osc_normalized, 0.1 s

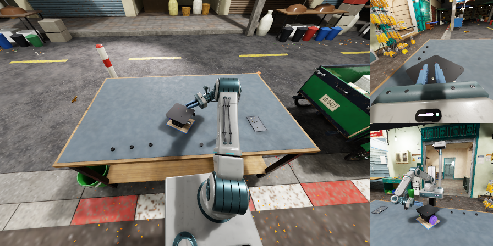R 612 59 161, -26 94 -21, 96 27 0, 17. Base. Camera -1 143 752, 62 -6 -78, -10 -99 0

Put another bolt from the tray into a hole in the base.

[-0.021, -0.119, -0.006, -0.061, -0.073, 0.057, 0.65, 0.000, 0.000, 0.000]
